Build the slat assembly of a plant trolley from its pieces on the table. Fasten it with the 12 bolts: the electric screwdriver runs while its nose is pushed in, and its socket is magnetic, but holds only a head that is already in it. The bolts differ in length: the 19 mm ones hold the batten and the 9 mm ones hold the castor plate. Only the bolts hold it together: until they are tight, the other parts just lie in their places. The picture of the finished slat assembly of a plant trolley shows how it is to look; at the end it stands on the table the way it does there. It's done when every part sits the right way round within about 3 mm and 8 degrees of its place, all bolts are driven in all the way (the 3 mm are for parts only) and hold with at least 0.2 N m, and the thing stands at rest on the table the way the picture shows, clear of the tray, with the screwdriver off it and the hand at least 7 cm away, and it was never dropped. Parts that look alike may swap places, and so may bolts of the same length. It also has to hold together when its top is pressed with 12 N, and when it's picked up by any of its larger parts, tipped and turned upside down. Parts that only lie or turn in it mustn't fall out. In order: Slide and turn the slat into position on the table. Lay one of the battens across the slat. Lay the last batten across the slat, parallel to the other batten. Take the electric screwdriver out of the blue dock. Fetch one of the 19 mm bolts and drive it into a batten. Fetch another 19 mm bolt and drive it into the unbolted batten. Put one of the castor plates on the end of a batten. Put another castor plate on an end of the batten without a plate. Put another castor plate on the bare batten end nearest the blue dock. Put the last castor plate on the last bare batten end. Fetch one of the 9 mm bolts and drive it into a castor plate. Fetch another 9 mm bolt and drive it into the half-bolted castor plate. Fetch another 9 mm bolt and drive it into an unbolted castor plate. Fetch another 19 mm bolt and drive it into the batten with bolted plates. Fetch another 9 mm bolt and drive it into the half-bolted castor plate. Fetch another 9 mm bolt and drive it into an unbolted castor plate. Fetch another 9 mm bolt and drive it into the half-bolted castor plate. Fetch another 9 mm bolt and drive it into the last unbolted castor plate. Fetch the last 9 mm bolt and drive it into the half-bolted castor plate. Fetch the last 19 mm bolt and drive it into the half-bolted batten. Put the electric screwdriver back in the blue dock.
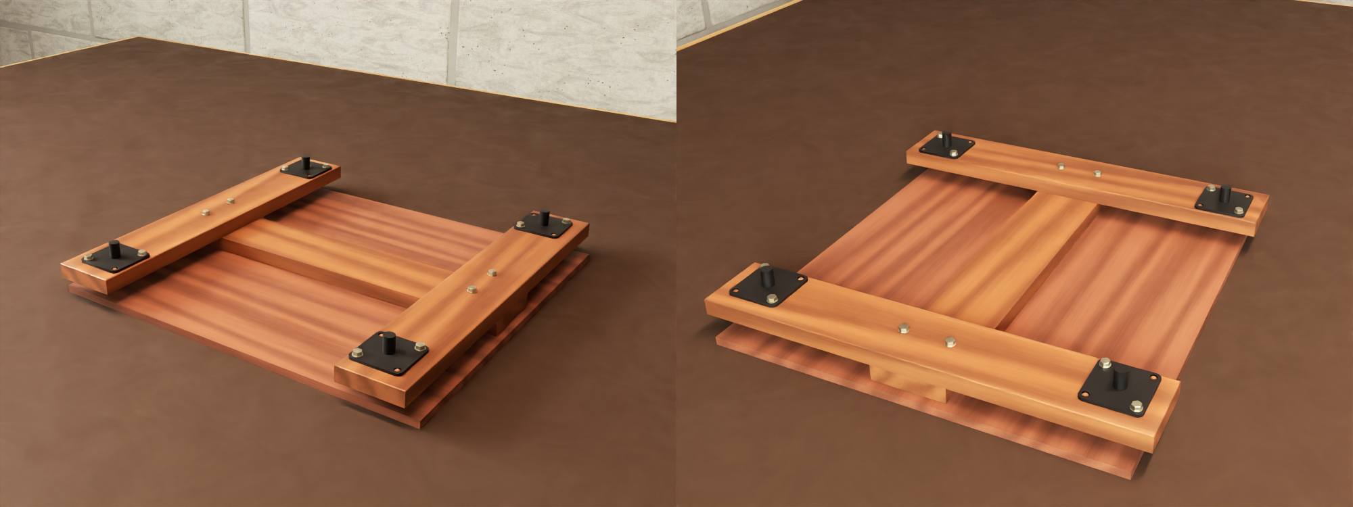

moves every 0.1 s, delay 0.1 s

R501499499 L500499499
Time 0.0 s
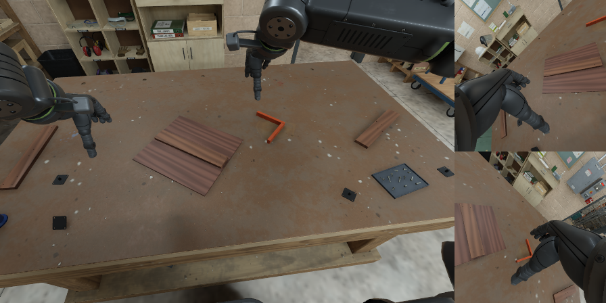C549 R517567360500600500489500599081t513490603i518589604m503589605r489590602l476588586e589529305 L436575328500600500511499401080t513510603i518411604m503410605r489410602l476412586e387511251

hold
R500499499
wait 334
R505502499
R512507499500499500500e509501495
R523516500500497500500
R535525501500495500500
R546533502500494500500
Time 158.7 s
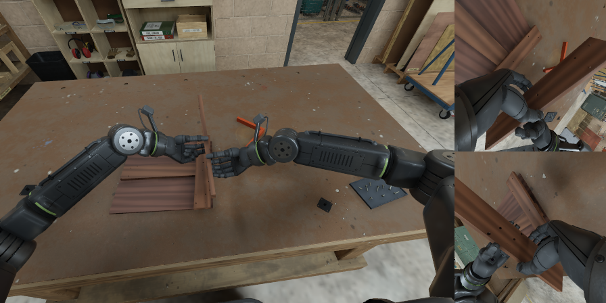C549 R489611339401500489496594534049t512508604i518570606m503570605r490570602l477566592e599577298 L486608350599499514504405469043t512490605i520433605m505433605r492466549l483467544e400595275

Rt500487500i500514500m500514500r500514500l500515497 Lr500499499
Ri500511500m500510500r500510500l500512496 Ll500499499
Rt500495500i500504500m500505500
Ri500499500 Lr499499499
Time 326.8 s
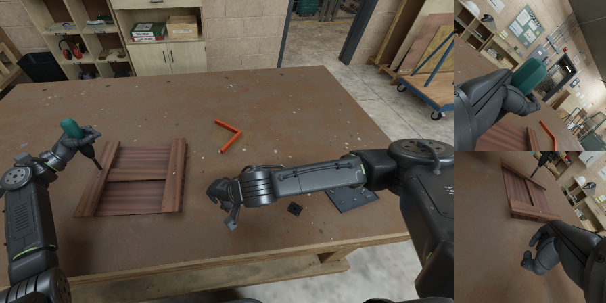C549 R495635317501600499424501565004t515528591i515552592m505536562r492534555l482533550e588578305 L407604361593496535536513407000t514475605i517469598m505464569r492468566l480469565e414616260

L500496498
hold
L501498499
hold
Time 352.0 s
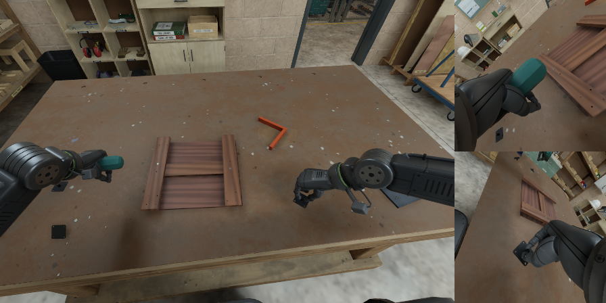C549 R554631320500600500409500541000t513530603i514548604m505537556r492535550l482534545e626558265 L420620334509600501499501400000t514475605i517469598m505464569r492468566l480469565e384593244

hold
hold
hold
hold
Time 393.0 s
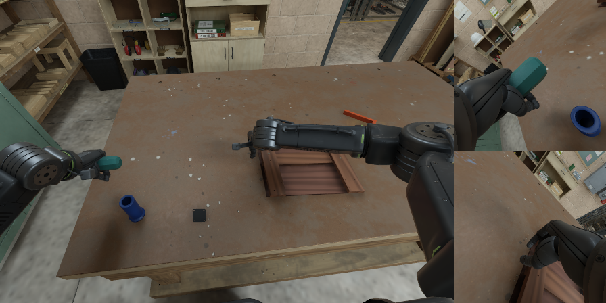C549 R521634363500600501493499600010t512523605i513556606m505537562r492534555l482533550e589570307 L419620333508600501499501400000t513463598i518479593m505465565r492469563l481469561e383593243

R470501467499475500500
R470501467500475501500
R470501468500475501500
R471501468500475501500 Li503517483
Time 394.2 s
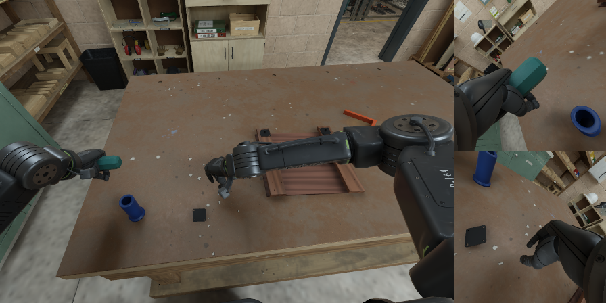C549 R491635334500600500423500564010t512523605i513556606m505537562r492534555l482533550e582569311 L419619333508600501499501400000t513463598i518479594m505465565r492469563l481469561e383593243

R478500475500481500500
R483500480500486500500 Li503518482
R489500487499491501500
R495500492
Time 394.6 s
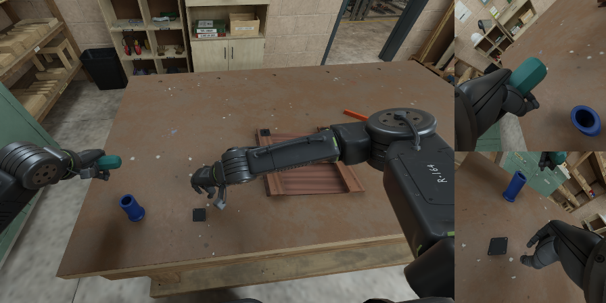C549 R484635325500600500411500545010t512523605i513556606m505537562r492534555l482533550e576567313 L419619333508600501499501400000t513463598i518479593m505465565r492469563l481469561e383593243

hold
R500500498500499500500
hold
hold
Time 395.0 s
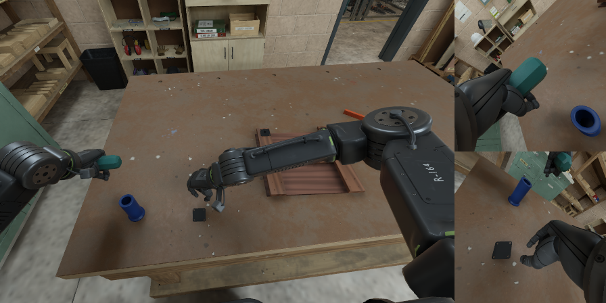C549 R482635324499600499409500542010t512523605i513556606m505537562r492534555l482533550e575567314 L419619333508600501499501400000t513463598i518479594m505465565r492469563l481469561e383593243

R501499499
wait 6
Li503517483
hold
hold
Li504518482
Rt500498500i500502500
Rt500491501i499511501
Rt500479501i499523501
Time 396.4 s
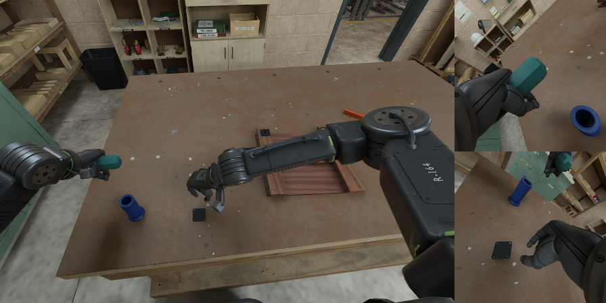C549 R482635324500600500409500541012t512522605i513556606m505537562r492534555l482533550e575567314 L419619333508600501499501400000t513463598i518479594m505465565r492469563l481469561e383593243

Rt500471499i500529498
Rt500474498i501523497
hold
hold
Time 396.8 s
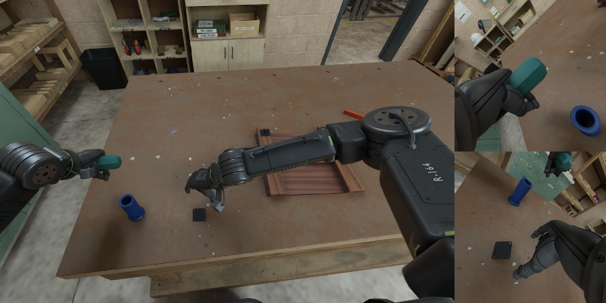C549 R482635324500600500409500541055t512494604i512586604m505537562r492534555l482533550e575567314 L419619333508600501499501400000t513463598i518479593m505465565r492469563l481469561e383593243

Li503518482
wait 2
Rt500507501i500493501 Li504518481
R501500498500497500500t501510498i500487495
R501500497500493500500t500514494i500484490
R500501497500487500500t500513488i500487487
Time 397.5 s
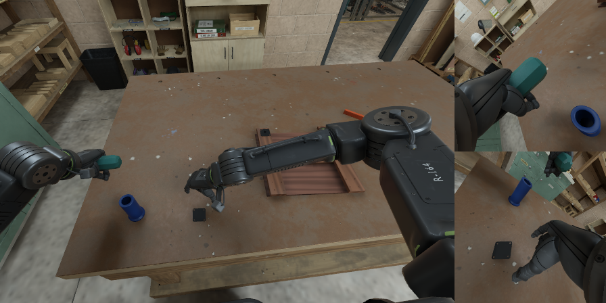C549 R482636324500600500409500541051t513495604i513581605m505537562r492534555l482533550e575567314 L419619333508600501499501400000t513463598i518479593m505465565r492469563l481469561e383593243

R500501496500481500500t500511488i501491491 Li503517482
R500502496500478500500t500507492i500497496e490477505
R501502495500476500500i500497499 Li503517483
R501502495500475501500t500503499
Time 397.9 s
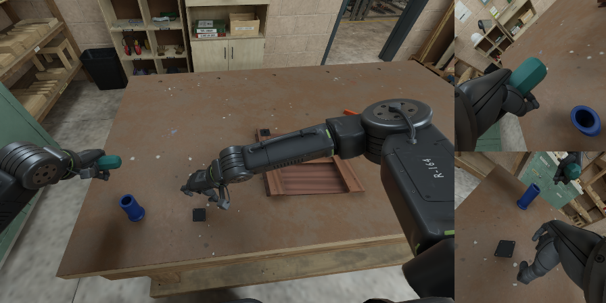C549 R482637323500600500403500524030t513510592i513567592m505537562r492534555l482533550e573563315 L419619333508600501499501400000t513463598i518479593m505465565r492469563l481469561e383593243

R500502496500474501500i500496499
R500501496500474501500t500505499i501494498m500500498r500500498l500500498 Li503518482
R500501496501474501500t500501500i500501500m500500501r500500501l501500500
R500501495500474501500i500502501m500500501l500500501
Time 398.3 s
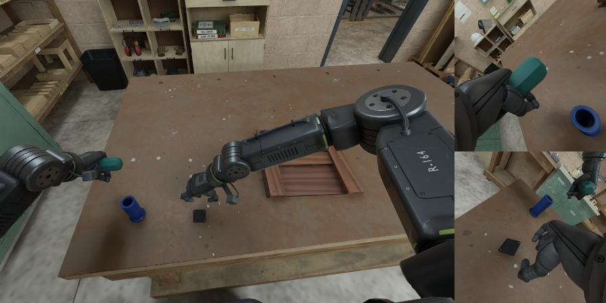C549 R482639322500600499400500497025t513513591i514564591m505537562r492534555l482533549e569558316 L419621333508600501499501400000t513463598i518479593m505465565r492469563l481469561e383593243

R500502495500474501500m500500501 Li504518481
R500502495500474501500
R500502495500474500500
R500502495500474500500
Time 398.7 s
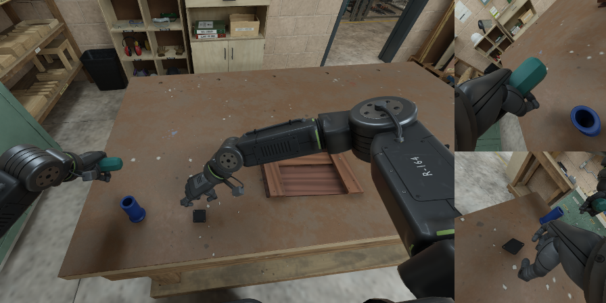C549 R481640320500600500405500469025t513513591i513565592m505537563r492534556l482533550e569565316 L419621333508600501499501400000t513463598i518479593m505465565r492469563l481469561e383593242

R500502495500474500500 Li503517482
R500502495500474500500
R500502496500474500500 Li503517483
R500502495500474500500
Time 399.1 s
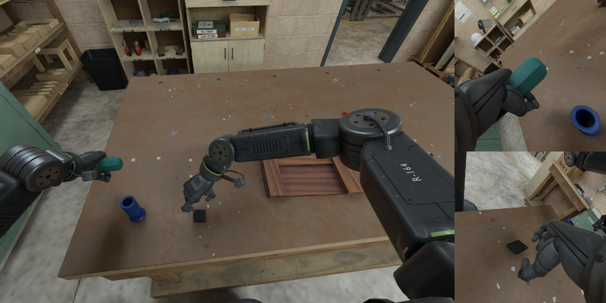C549 R481641319500600500417500444025t513513591i514565592m505537562r492534556l482533550e565570315 L419621333508600501499501400000t513463598i518479593m505465565r492469563l481469561e383593242

R500502495500474500500
R500502494500474500500e478505502 Li503518482
R500502495500474501500
R500502495500474500500
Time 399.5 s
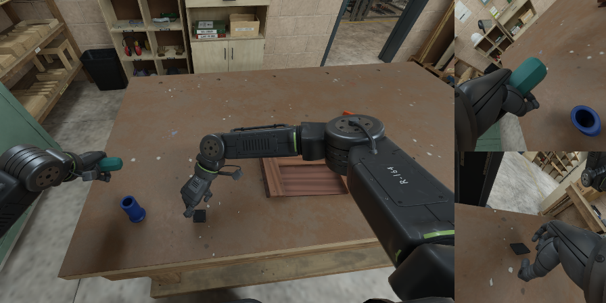C549 R481642318500600499436500423025t513513591i514565592m505537562r492534556l482533550e560573316 L419621333508600501499501400000t513463598i518479593m505465565r492469563l481469561e383593243

R500502495500474500500 Li504518481
R500502495500474500500
R500502495500474500500e474496500
R500502495500474500500e471489501
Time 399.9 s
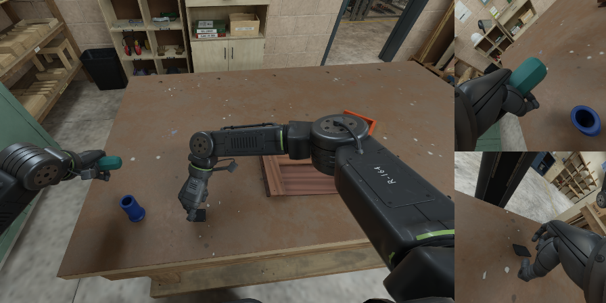C549 R481642317500600499461499408025t513513591i514565592m505537562r492534556l482533550e553573316 L419620333508600501499501400000t513463598i518479593m505465565r492469563l481469561e383593243

R500502495501475500500e469483502 Li503517482
R500501495501476500500e470483501
R501502496500479500500e473485499 Li503517483
R501507497500485500500
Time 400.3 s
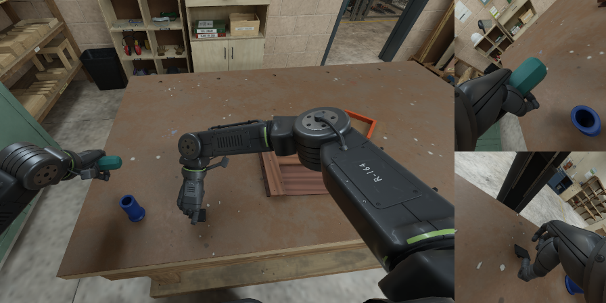C549 R481642315500600499487499401025t513513591i514565592m505537562r492534556l482533550e544569316 L419619333508600501499501400000t513463598i518479593m505465565r492469563l481469561e383593243

R501513497500491500500
R501517497 Li503518482
R502517495
R502512492
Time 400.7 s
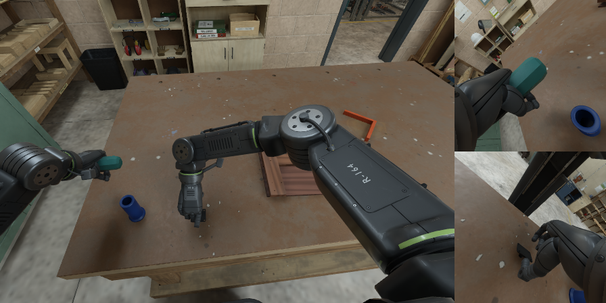C549 R481646315500600499501499400025t513513591i514565592m505537562r492534556l482533550e539569316 L419620333508600501499501400000t513463598i518479593m505465565r492469563l481469561e383593243

R502505489 Li504518481
R501499488
R501494488
R501492488500499500500
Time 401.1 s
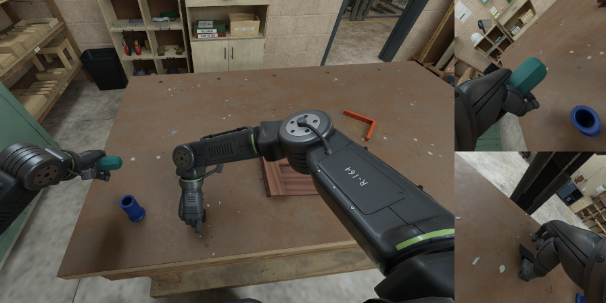C549 R481649312500600499501499400025t513513591i514565592m505537562r492534556l482533550e539570315 L419620333508600501499501400000t513463598i518479593m505465565r492469563l481469561e383593243

R501491488 Li503517482
R501492488e500492502
R501493488500500500500 Li503517483
R501495489
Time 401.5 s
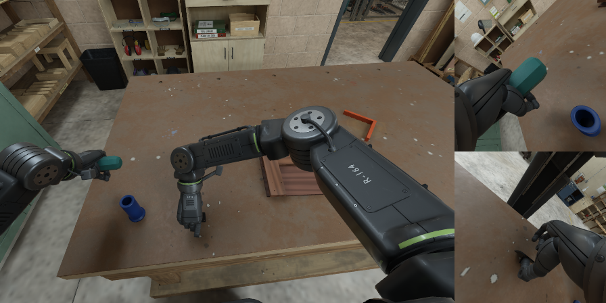C549 R481646309500600500502500400025t513513591i514565592m505537562r492534556l482533550e540568316 L419620333508600501499501400000t513463598i518479593m505465565r492469563l481469561e383593243

R501497489
R501498490 Li503518482
R501497490
R501493490
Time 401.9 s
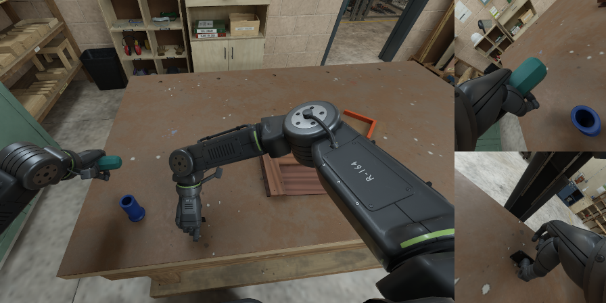C549 R481645305500600500502500400025t513513591i514565592m505537562r492534556l482533550e541566317 L419619333508600501499501400000t513463598i518479593m505465565r492469563l481469561e383593243

R499489491 Li504518481
R490484497
R481480504
R477480508 Li503518482
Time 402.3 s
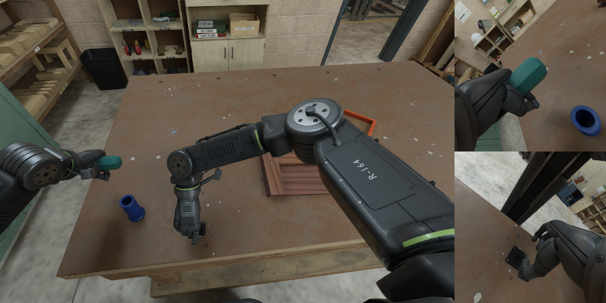C549 R480642303500600500502500400025t513513591i514565592m505537562r492534556l482533550e541565317 L419619333508600501499501400000t513463598i518479593m505465565r492469563l481469561e383593243

R479482508
R486488505
hold
Li504518481
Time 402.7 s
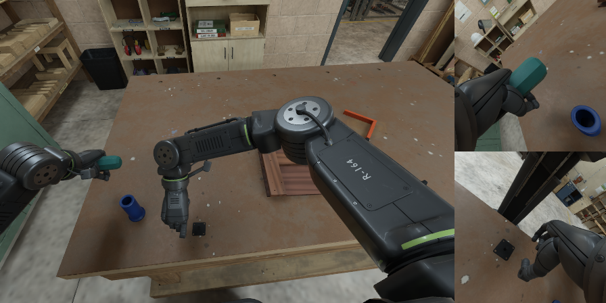C549 R473637306500600499502499400025t513513591i514565592m505537562r492534556l482533550e536564316 L419619333508600501499501400000t513463598i518479594m505465565r492469563l481469561e383593243

hold
hold
Li503518482
hold
hold
hold
Li504518481
hold
hold
Li503518482
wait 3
Li504518481
Rt501498504i499503505
Rt501492510i498511511
Rt501483513i499520512
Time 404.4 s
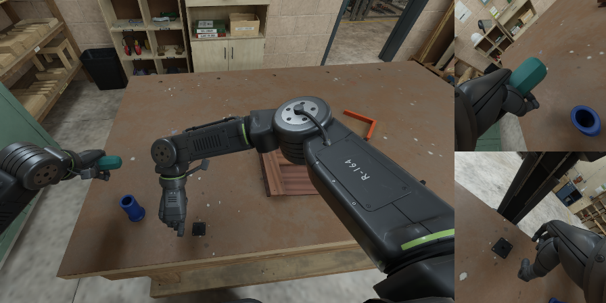C549 R472636306500600499502499400026t513513591i513566593m505537562r492534556l482533550e535564316 L419619333508600501499501400000t513463598i518479593m505465565r492469563l481469561e383593243

Rt498481509i501518507 Li503517482
Rt501484503i501509502
Rt500492500i501504500 Li503517483
Rt500497500
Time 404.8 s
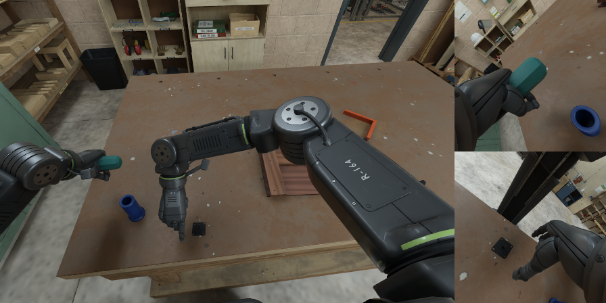C549 R472636306500600499502499400056t513494604i513587604m505537562r492534556l482533550e535564316 L419619333508600501499501400000t513463598i518479593m505465565r492469563l481469561e383593243

Rt499498500
Li503518482
Rt499500500i500499500
R503500499500503500500t500506501i500493501
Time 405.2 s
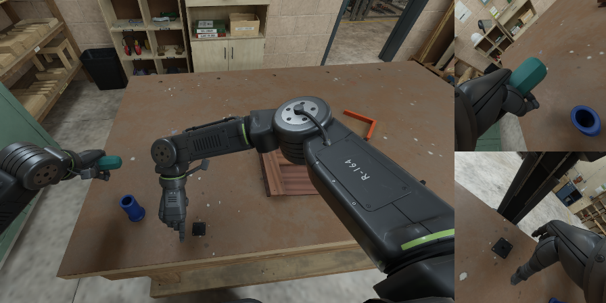C549 R472636306500600499502499400060t513489603i513587604m505537562r492534556l482533550e535564316 L419619333508600501499501400000t513463598i518479594m505465565r492469563l481469561e383593243

R505501499500506500500t500512501i500488500 Li504518481
R509504499500511500500t500512501i500490500
R512506499500516500500t500512500
R515508499500521500500t500512500i500494499
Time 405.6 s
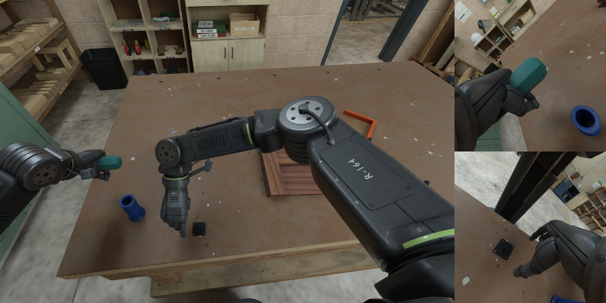C549 R474637306500600499495499400042t513501605i513574606m505537562r492534556l482533550e537564316 L420619333509600501499501400000t513463598i518479593m505465565r492469563l481469561e383593243

R517509499500524500500t500512500i500490500 Li503517482
R517509499500524500500t500511500i500489500
R515509499500523500500t500510500i500488500 Li503517483
R512510499500519501500t500508500i500495500e522501501
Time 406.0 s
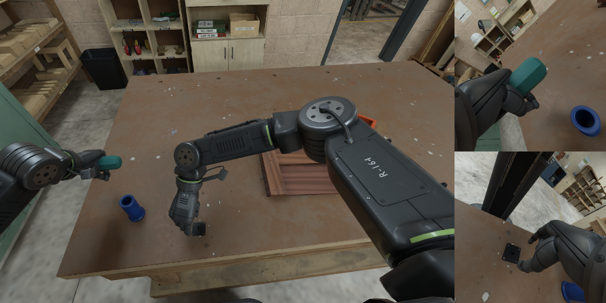C549 R478640306500600500470500405024t513514605i513564606m505537562r492534556l482533550e546565317 L419619333509600501499501400000t513463598i518479593m505465565r492469563l481469561e383593243

R509511499500514501500t500507500i500494500
R506513499t500503500 Li503518482
R503514499500504500500t500500499i500498500
R502512499t500505498i500493498m500500499r500500499l500500499
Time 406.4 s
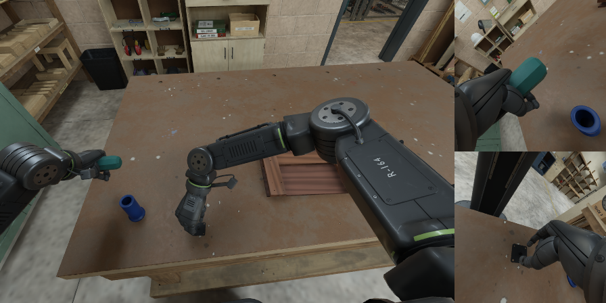C549 R480644306500600500456500410013t513521605i513557606m505537562r492534556l482533550e552565318 L419619333508600501499501400000t513463598i518479594m505465565r492469563l481469561e383593243

Rt500510498i501489497m500500497r500500497l501500498 Li504518481
Rt500512497i501488496
Ri501492498m500500497l501500498
Rt500494502i499508502m500500502r500500502l500500501 Li503518482
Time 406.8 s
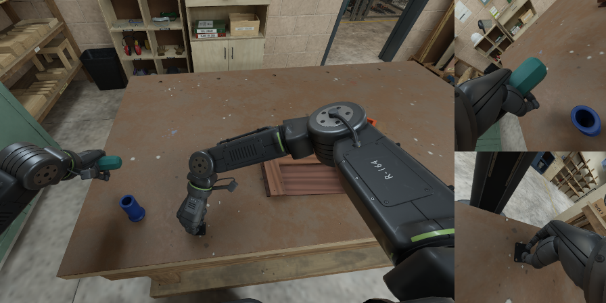C549 R481647306500600499456500410000t513530602i514547603m505537560r492534553l483533549e552567317 L419619333508600501499501400000t513463598i518479593m505465565r492469563l481469561e383593243

Rt500492503i499510503m500500502r500500502
Rt500491503i499511503
Rt500496501i499504501m500500502
Rt500500499i499500500 Li504518481
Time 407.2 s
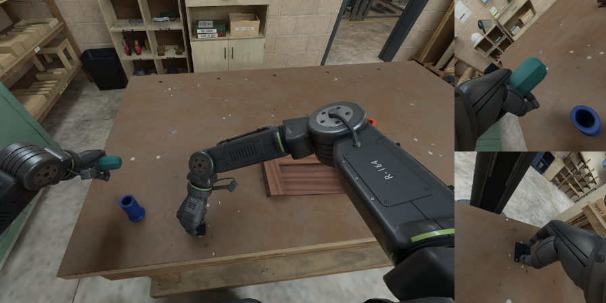C549 R480647306500600500456500410012t513522605i513557606m506537561r492534555l482533550e552567317 L419619333508600501499501400000t513463598i518479594m505465565r492469563l481469561e383593243

Rt500501499i500498499
hold
R502501500 Li503518482
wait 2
R501501499
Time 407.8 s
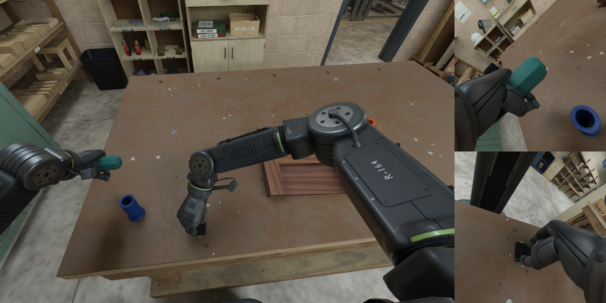C549 R481647306500600500456500410011t513523604i513556605m506537563r492534555l482533550e552568317 L419619333508600501499501400000t513463598i518479594m505465565r492469563l481469561e383593243

Li504518481
Rt500504500i500496500
R501500499t500503499i500497499m500500499
Rt500505499i500495499m500500497r500500498l500500498 Li503518482
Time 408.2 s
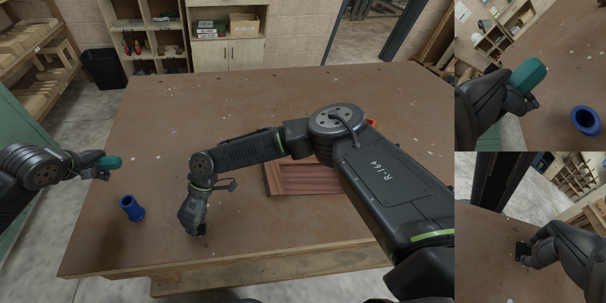C549 R481647306500600500456500410010t513523604i513555605m506537563r492534555l482533550e552568317 L419619333508600501499501400000t513463598i518479593m505465565r492469563l481469561e383593243

Rt500505499i501495499
Rm500500497r500500497
Rm500500497l500500498
Rt500502500i500498500r500500498 Li504518481
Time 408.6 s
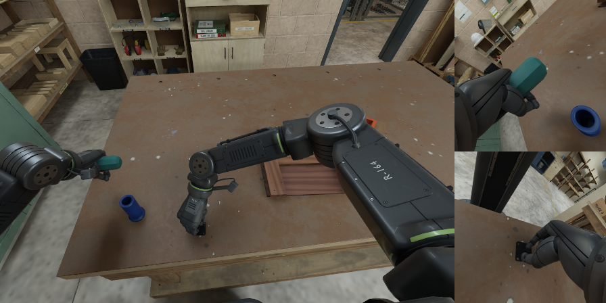C549 R481647306500600500456500410002t513529603i514550604m506537560r492534553l482533548e552568317 L419619333508600501499501400000t513463598i518479594m505465565r492469563l481469561e383593243

Rt500502500m500500497r500500498l500500498
Ri500498500l500501498
Rt500503499i500497499r499501498
Rt500502500 Li503517482
Rt500503499
Li503517483
R501500499
hold
Li503518482
R501500499
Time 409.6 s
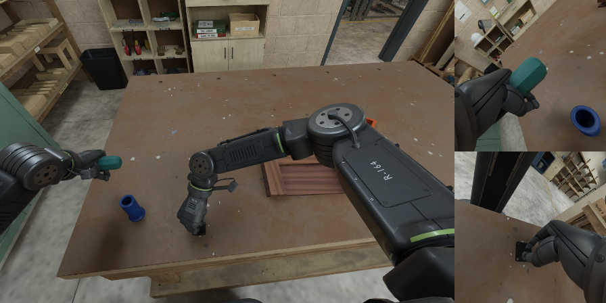C549 R481647306500600500456500410000t513531603i514548604m506537556r491535550l482534545e552568317 L419619333508600501499501400000t513463598i518479594m505465565r492469563l481469561e383593243

R501501499
Li504518481
hold
hold
R501500499
Li503517482
hold
Li503517483
hold
hold
Li503518482
hold
Re518553484
Li504518481
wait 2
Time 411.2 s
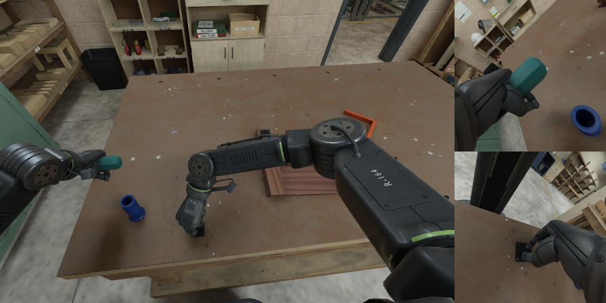C549 R480647305499600499457499410000t513531603i514548604m506537556r491535550l482534545e556578314 L419620333509600501499501400000t513463598i518479594m505465565r492469563l481469561e383593243

Li503518482
hold
hold
hold
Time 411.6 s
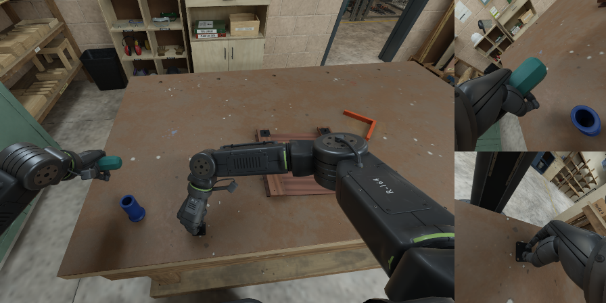C549 R481648306500600499456500410000t513531603i513548604m506537556r491535550l482534545e557582313 L419620333508600501499501400000t513463598i518479594m505465565r492469563l481469561e383593243

Li504518481
R501497500
R502490499t501502500
R503479500500501500500 Li503518482
R505466502500503500500
R510461506500507500500
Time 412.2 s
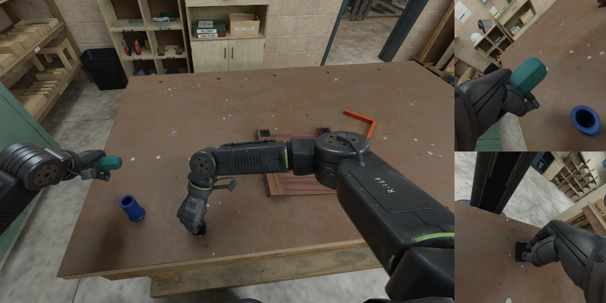C549 R481645306500600500456500410000t513531604i513548604m506537556r491535550l482534545e558580313 L419620333508600501499501400000t513463598i518479593m505465565r492469563l481469561e383593243

R519468511500513500500t500503499
R529481516500519500500e539486498 Li504518481
R535491520500523500500
R538497522500524500500
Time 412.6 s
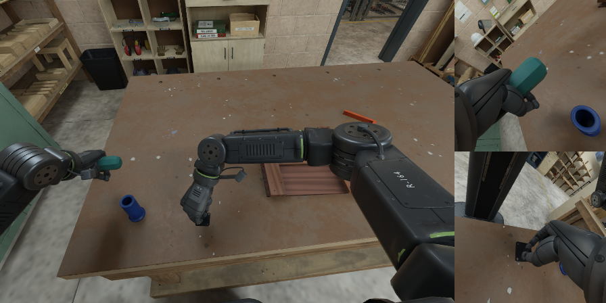C549 R485635309500600500446500416000t513531604i513548604m506537556r491535550l482534545e566575314 L419620333509600501499501400000t513463598i518479593m505465565r492469563l481469561e383593243

R538499522500524500500 Li503518482
R538499522500524500500
R538499522500524500500
R539500522500524500500e539493484
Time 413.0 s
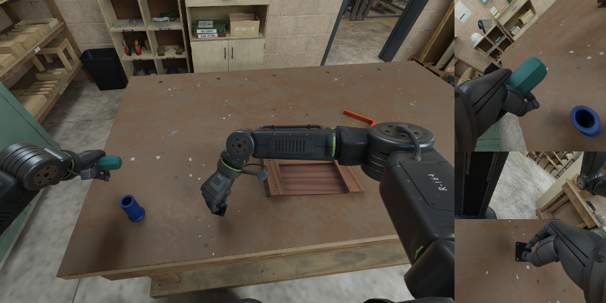C549 R497635316500600500426500433000t513531604i513548604m506537556r491535550l482534545e580573310 L419620333509600501499501400000t513463598i518479594m505465565r492469563l481469561e383593243

R539500523500524500500 Li504518481
R538499524500525500500
R537499524500525500500
R537499523500525500500
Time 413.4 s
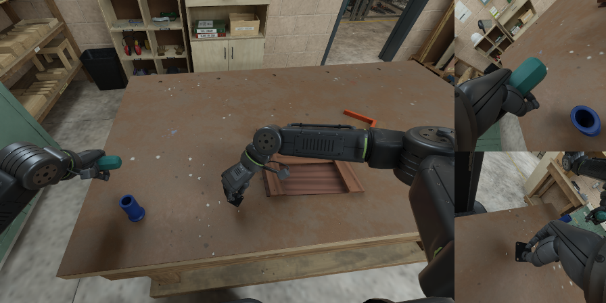C549 R508634324500600500411500455000t513531604i513548604m506537556r491535550l482534545e592571305 L419619333508600501499501400000t513463598i518479593m505465565r492469563l481469561e383593243

R537499522500524500500 Li503517482
R538498521500524500500
R538498521500524500500e524491481 Li503517483
R539498521500524500500
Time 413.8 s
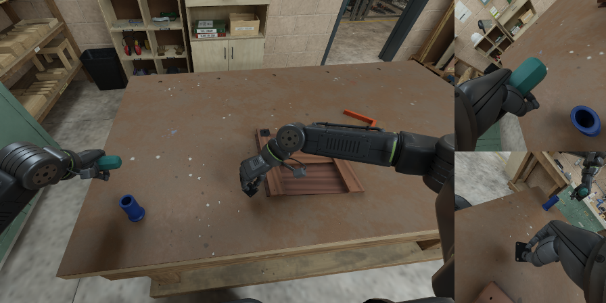C549 R520634331500600499402500481000t513531604i513548604m506537556r491535550l482534545e601569299 L419619333508600501499501400000t513463598i518479593m505465565r492469563l481469561e382593243

R539499522501524500500
R538500522501525500500 Li503518482
R537500521501525500500
R536499521500524500500
